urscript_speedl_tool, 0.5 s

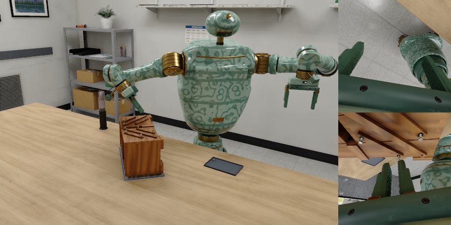R -123 413 1265, 59 81 -3, -24 21 95, 13. L 564 353 1183, 0 100 1, -98 0 18, 100. Base. Camera 626, 1 32 95, 100 -2 0

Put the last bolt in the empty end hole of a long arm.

speedl(in_tool([-0.063, -0.102, 0.065, -0.21, -0.10, -1.09]), a=5) # right
rq_move(218) # right
speedl(in_tool([0.000, 0.000, 0.000, 0.00, 0.00, 0.00]), a=5) # left
rq_move(24) # left
set_base([0.000, 0.000, 0.000])
